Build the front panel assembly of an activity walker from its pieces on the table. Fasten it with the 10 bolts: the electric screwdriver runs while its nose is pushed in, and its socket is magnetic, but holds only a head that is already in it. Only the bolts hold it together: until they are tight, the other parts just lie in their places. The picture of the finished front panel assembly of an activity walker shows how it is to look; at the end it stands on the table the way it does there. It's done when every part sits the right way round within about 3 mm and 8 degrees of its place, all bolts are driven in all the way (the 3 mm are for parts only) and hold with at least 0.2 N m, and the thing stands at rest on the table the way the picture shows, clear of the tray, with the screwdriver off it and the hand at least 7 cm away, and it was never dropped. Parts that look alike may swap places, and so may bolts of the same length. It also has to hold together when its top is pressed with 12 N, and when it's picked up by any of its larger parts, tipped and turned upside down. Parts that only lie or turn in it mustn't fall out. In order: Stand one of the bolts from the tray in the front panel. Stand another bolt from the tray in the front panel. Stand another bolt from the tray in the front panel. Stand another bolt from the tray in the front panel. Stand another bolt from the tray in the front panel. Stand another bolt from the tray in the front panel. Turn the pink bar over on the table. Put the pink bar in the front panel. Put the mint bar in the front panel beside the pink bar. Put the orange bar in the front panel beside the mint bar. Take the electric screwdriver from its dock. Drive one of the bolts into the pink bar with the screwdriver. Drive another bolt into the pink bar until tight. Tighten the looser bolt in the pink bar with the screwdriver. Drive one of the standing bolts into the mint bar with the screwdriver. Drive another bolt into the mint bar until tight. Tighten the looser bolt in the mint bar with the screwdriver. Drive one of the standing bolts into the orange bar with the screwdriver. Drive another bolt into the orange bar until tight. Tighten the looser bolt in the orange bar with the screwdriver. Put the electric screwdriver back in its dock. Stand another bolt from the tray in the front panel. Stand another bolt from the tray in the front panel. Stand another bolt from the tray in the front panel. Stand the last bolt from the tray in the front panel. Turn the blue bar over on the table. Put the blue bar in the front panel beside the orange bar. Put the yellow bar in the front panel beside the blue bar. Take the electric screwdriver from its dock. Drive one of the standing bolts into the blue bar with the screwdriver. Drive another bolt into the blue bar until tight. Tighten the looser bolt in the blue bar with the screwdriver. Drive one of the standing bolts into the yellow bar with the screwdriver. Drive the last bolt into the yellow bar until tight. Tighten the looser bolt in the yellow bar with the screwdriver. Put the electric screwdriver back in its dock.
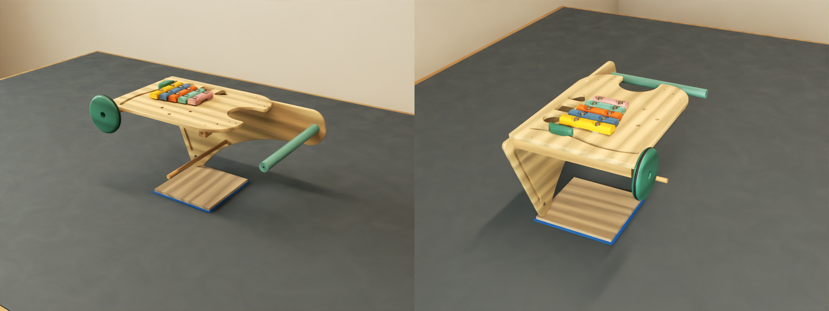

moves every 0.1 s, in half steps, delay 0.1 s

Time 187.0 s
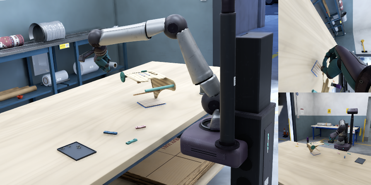C516 R464595677544586524450501587000t518540606i519552608m506545563r490543556l478542551e542538613

R554512622t502515491
R554516622e510506544
R554522622
R554528622
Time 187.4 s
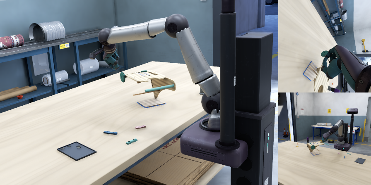C516 R472597696544586524450501587000t518540606i519552608m506545563r490543556l478542551e543538618

R553532621
R551534617
R546532609
R541530595
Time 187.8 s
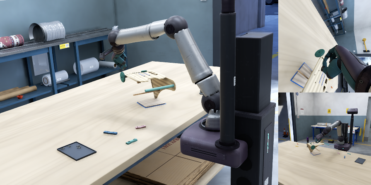C516 R481602717544587524450501587000t518540606i519552608m506545563r490543556l478542551e543541627

R533528572
R524526547
R515520526
R509512513
